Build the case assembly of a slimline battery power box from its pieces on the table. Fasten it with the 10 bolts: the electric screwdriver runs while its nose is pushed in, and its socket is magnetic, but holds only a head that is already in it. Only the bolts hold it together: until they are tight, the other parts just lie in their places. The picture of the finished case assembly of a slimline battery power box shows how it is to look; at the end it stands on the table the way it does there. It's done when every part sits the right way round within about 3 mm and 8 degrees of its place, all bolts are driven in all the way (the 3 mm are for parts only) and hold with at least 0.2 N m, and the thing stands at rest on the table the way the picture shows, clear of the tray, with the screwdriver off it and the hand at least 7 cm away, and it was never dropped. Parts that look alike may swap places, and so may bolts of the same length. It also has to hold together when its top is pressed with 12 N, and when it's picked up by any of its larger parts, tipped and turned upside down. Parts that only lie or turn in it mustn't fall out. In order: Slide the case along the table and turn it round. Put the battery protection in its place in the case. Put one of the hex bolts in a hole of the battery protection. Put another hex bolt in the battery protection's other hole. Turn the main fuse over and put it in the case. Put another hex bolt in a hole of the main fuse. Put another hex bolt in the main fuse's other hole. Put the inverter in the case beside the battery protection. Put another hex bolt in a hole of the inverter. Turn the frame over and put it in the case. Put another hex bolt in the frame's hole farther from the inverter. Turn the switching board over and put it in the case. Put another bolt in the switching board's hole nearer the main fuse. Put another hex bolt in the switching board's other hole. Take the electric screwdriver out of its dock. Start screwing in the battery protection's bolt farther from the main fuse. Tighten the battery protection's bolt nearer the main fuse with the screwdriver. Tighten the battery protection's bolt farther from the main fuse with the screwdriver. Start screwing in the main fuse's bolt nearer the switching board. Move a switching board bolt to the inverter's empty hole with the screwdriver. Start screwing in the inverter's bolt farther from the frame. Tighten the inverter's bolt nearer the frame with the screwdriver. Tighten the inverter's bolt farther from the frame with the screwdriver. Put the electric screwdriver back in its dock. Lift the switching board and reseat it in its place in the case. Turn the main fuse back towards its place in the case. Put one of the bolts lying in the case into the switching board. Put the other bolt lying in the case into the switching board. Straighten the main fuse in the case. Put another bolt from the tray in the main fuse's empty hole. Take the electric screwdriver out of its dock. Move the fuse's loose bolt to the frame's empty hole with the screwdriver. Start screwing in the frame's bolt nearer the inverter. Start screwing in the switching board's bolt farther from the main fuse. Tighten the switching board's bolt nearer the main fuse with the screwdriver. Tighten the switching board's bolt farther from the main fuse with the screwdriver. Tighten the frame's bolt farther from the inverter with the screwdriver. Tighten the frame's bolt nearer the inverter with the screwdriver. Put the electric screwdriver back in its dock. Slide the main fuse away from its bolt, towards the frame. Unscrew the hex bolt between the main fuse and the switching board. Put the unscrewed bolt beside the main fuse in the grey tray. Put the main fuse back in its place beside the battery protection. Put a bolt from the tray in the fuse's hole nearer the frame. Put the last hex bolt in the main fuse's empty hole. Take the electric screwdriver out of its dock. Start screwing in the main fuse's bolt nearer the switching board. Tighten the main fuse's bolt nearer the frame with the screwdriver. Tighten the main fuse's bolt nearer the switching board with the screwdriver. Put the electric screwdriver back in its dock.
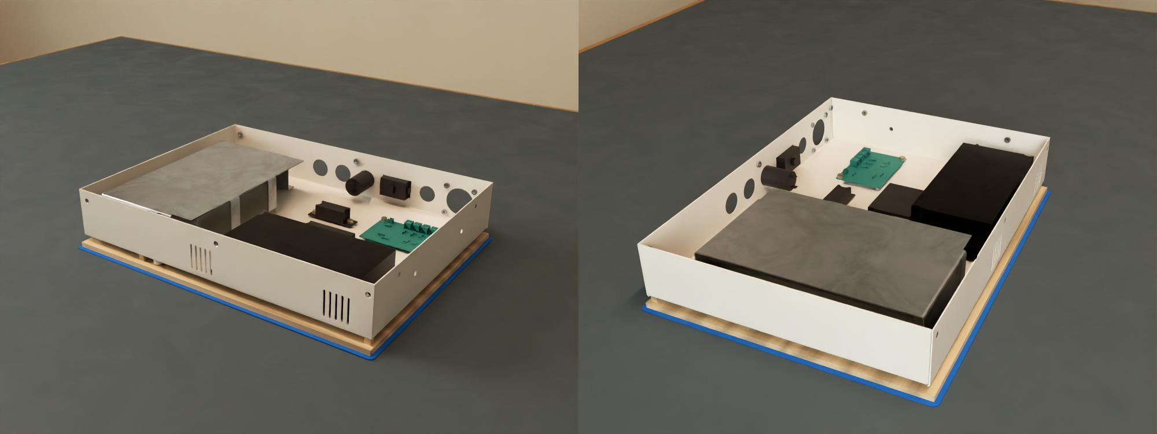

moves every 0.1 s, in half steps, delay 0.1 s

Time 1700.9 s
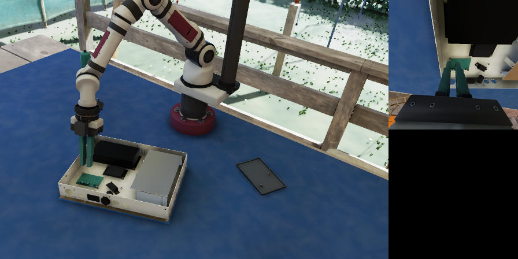C536 R439682447498596474596494471010

R518488486503534485500
R518488486502536487508
R518490486504536488500
R517490487504534488500
R518490489504534488500
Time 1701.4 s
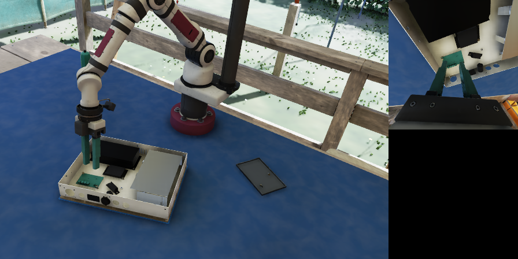C536 R444679443501597477580485441030

R517490490505536489500
R514490491507536490500
R514492491507536490500
R514494491506536492500
R516496492506536492500
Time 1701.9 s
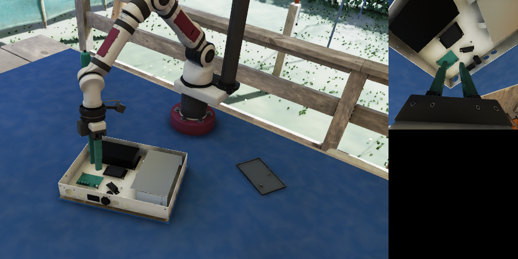C536 R448676440503598482554483417030

R515498493506536492500
R513502492507536493500
R514504491506536495500
R514504491506536495500
R513506492506536495500
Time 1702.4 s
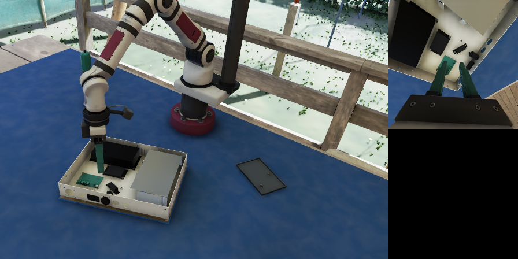C536 R452676438504599487522486403030

R513506492508538496500
R512506494507538497500
R512508494506536499500
R513508492506536499500
R511506491507538497500
